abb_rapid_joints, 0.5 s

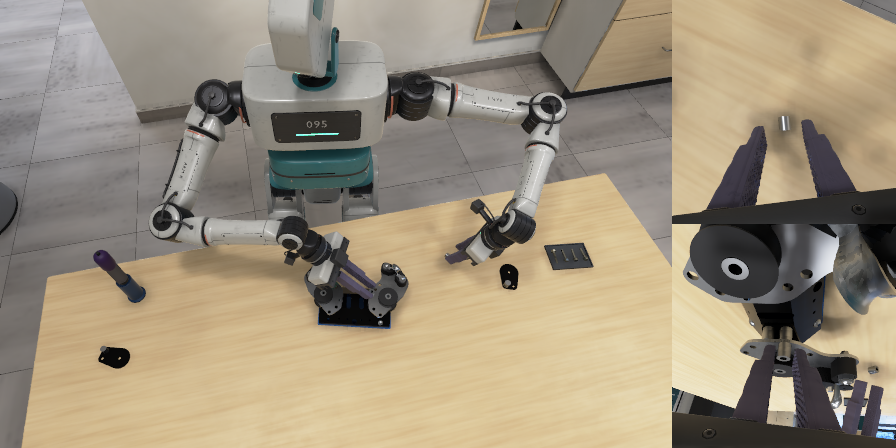R joints 61 24 -76 111 -124 55 12, 431 112 93, 23 67 -71, -94 33 0, 20. L joints 77 82 -92 107 -75 84 68, 313 366 46, -26 -27 -93, -72 70 0, 39. Torso joints 307. Base. Camera 892 23 1114, -54 1 -84, 4 100 -1
T_ROB_R: MoveAbsJ [61.0,24.4,-76.5,110.6,-123.5,55.2,12.4], vmax, fine, tool0;
T_ROB_R: g_MoveTo 19.9;
T_ROB_L: MoveAbsJ [77.1,82.0,-91.8,107.2,-74.9,84.3,68.3], vmax, fine, tool0;
T_ROB_L: g_MoveTo 39.4;
Set_torso [306.7];
Set_base [0.0,0.0,0.0];

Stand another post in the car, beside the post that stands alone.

T_ROB_R: MoveAbsJ [67.5,33.5,-74.2,114.3,-110.6,59.8,-2.0], vmax, fine, tool0;
T_ROB_R: g_MoveTo 22.9;
T_ROB_L: MoveAbsJ [71.0,70.9,-93.4,81.4,-56.4,95.7,51.3], vmax, fine, tool0;
T_ROB_L: g_MoveTo 28.4;
Set_base [0.1,0.0,0.0];
